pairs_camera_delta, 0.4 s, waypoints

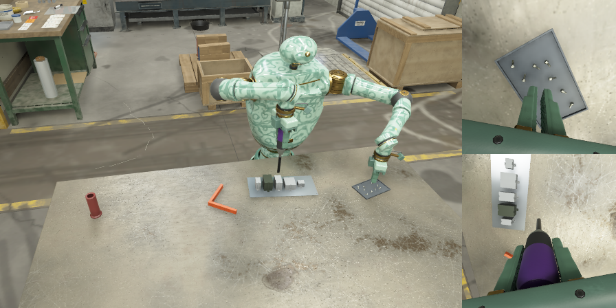R 192 -46 1330, -1 81 59, 40 55 -74, 37. L 655 116 1607, -1 80 59, -25 57 -78, 7. Base. Camera 1090, 1 -80 -59

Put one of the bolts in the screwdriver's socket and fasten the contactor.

R: position x=-1 y=-1 z=+0 rotation rx=-0.2 ry=+0.2 rz=-0.1 grip=-16 | L: position x=+4 y=+3 z=-13 rotation rx=-0.2 ry=+22.7 rz=+16.8 grip=+1 | base forward=+0 left=+0 turn_left=+0.0
